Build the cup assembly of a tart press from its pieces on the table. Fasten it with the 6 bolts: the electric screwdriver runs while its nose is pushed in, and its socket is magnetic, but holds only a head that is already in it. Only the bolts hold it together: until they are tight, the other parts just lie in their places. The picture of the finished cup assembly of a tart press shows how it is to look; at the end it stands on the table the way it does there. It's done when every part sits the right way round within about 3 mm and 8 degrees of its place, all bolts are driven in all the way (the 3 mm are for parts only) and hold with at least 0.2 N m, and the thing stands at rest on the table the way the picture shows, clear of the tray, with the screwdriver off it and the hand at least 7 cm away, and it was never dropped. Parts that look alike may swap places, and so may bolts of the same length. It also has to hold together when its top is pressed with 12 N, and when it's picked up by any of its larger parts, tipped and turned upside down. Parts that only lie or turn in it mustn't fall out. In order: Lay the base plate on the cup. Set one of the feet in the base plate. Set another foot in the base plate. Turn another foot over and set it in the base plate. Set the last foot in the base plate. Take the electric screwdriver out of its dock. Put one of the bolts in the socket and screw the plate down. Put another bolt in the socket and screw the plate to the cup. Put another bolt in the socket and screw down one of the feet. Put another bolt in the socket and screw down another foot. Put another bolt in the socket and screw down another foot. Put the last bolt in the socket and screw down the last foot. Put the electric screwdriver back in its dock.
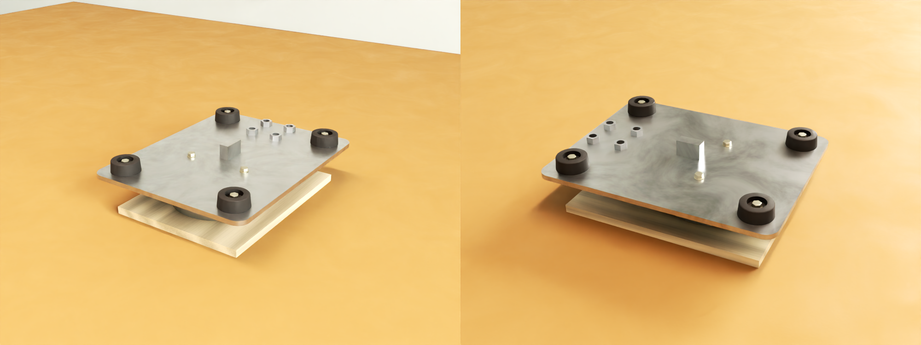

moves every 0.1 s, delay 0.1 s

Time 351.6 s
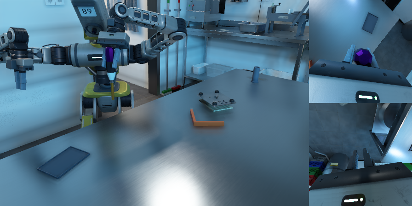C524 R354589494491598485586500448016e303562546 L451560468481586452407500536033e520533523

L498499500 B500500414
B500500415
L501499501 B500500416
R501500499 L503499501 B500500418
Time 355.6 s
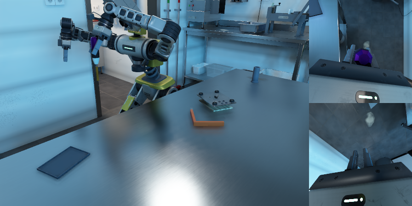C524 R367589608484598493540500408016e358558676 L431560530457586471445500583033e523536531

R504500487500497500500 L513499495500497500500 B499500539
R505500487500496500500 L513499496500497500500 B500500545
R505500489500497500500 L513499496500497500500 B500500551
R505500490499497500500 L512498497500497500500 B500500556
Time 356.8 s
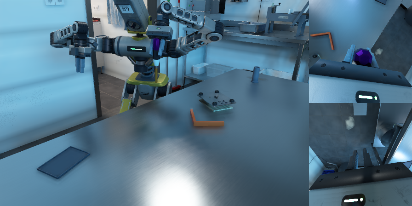C524 R412589545492599485588500452016e366556595 L510561524483586451405500532033e584540576

R503500498 L504499502 B500500586
R502500499500499500500 L503498501500499500500 B500500586
B500500586
R501500500 L501499501 B500500585
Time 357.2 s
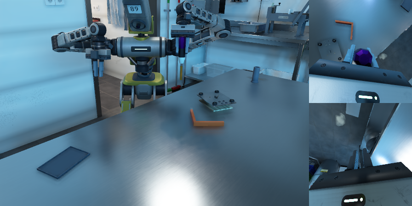C524 R440589530496599483597500477016e382556567 L540560535497586449400500506033e598540605

R500500501 L499499501 B500500584
R499500501 L498499500 B500500583
R497499501 L498499499 B500500580
R496499500499501500500 L497499498500501500500 B500500577
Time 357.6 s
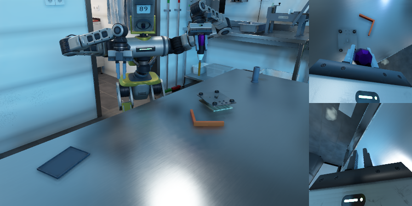C524 R469589524500599483600500502016e404556545 L565560554510586450402500481033e604540635

R495500500 L496499496 B500500574
R494500500500502500500 L495499495500501500500 B500500570
R492500500 L495499495500502500500 B500500565
R491500500500502500500 L495499494 B500500560
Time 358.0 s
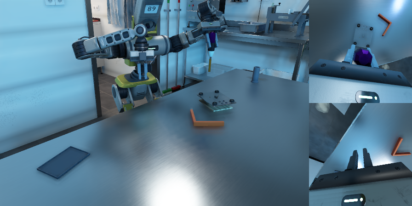C524 R492589524504598483598500521016e423557531 L580560572520586453408500462033e602540659

R491500499500502500500 L494499493500502500500 B500500555
R490500499500503500500 L494499492500502500500 B500500549
R489500498500503500500 L494499491500503500500 B500500543
R489500498500502500500 L494498490500503500500e498494493 B500500537
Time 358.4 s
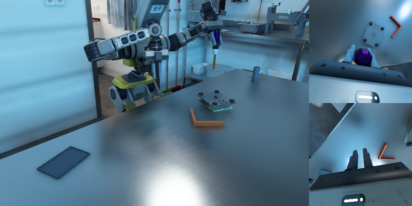C524 R507589526506598483594500533016e437557524 L588561585525586455413500450033e598539674

R489500497500503500500 L494499489500503500500 B500500531
R488500498500503500500 L494499489500503499500 B500500524
R487500497500503500500 L494499489500503499500 B500500516
R486500497500503500500 L493498488500503500500 B500500509
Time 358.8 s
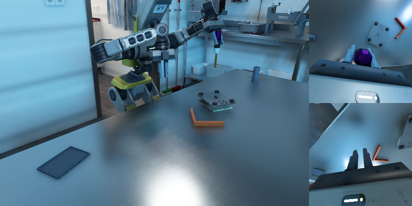C524 R512589527506598484593500537016e441558522 L591561589528586457415501447033e595537678

R486500496500503500500 L493499488500503500500
R488500497500503500500 L494499489500503500500
R492499498 L496499492500502500500
R496499499500501500500 L497499496
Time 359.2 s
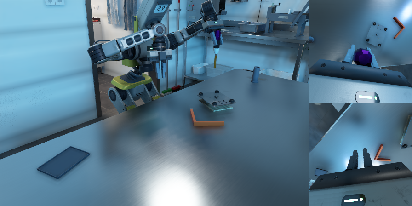C524 R508589526506598483594500534016e437559522 L589560585526586456413500450033e595536675

R497500500 L498499498499501500500
hold
R500500500 L500499500500500500500
hold
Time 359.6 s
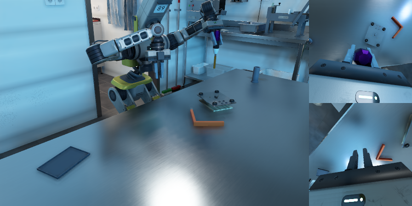C524 R507589526506598483594500534016e437559522 L588560585526585455413500451033e595536675

hold
L500499501
L500499500
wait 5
L503499503500499500500
L509500506500498500500
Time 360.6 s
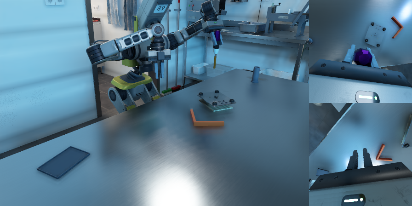C524 R507589526506598483594500534016e437559522 L588560584526586455413500451033e595536675

L518500510500496500500
L526500514501494500500
L534500519501492501500
L540501522501490501500
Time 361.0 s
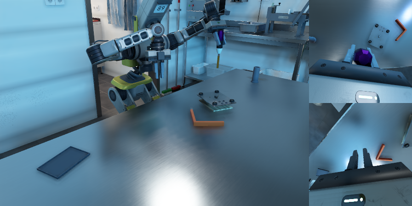C524 R507589526506598483594500534016e437559522 L597561589529586458417501445033e596539680

L545502524501488501500
L546502525501487500500e500507515
L545501525501487500500
L544500525501487500500
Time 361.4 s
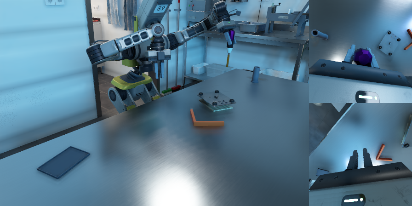C524 R507589526506598483594500534016e437559522 L616562600534587464428500431033e596543686

L544501525500487500500
L544502525500487500500
L544502525500487500500e500503507
L544501525500487499500
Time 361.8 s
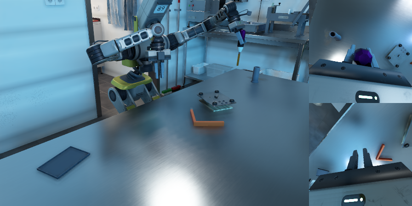C524 R507589526506598483594500534016e437559522 L635563610540587472442500418033e597546689

L544500525499487498500
L545501525499488498500
L544502523500488498500
L541503522500489499500
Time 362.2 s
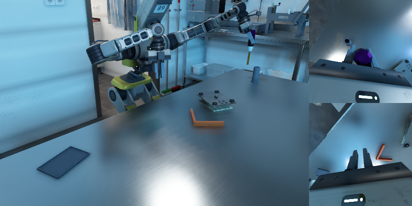C524 R507589526506598483594500534016e437559522 L655564621546586479458500409033e597547690

L533503518500491499500
L525503514499493499500
L515503508500496499500
L508502504500498499500
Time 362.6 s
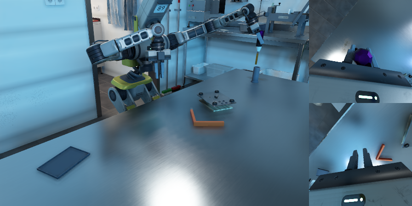C524 R507589526506598483594500534016e437559522 L668566629549586485470500405033e598548687

L503501501
hold
hold
hold
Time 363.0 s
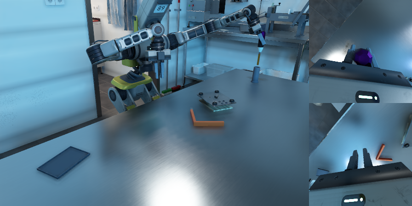C524 R507589526506598483594500534016e437559522 L669567629550586485471500404033e598548688

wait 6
L499501500
L499505500
L499513500
L499522499500500501500
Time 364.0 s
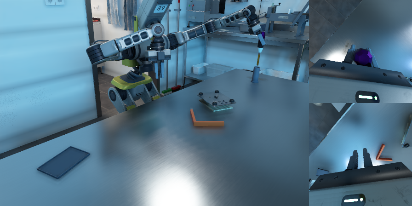C524 R507589526506598483594500534016e437559522 L669569629550586485471500404033e599549689

L499530499e500509509
L499534500
L499533500
L499529500
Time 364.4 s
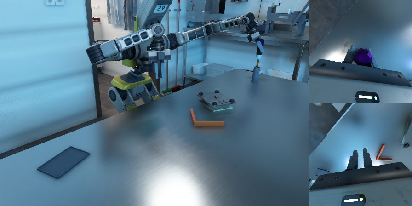C524 R507589526506598483594500534016e437559522 L669582629549586485471500404033e599554692

L499523500
L499516500
L500511501
L500508501
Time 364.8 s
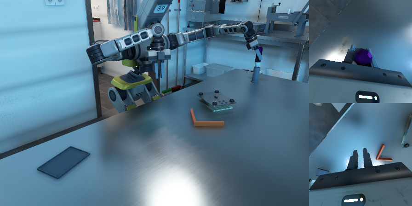C524 R507589526506598483594500534016e437559522 L669592629549586485471500404033e599557694

L500506500
L499503500
hold
hold
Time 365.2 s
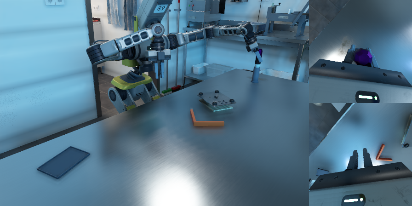C524 R507589526506598483594500534016e437559522 L669594629550586485471500404033e599558694

hold
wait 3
L498500499500500501538
L498501499
L499501500
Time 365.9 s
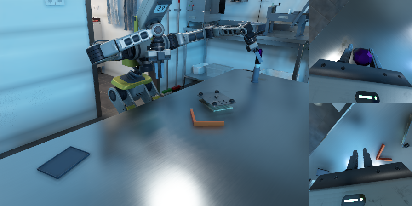C524 R507589526506598483594500534016e437559522 L669594629549586485471500404071e599558694

hold
hold
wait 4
L499498500
L497495501
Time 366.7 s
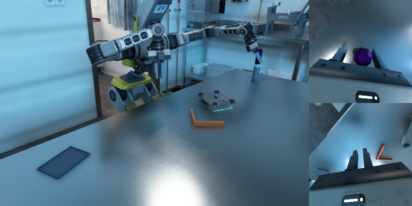C524 R507589526506598483594500534016e437559522 L669594629549586485471500404071e599558694

L494489502
L491483503
L488477504
L485473505
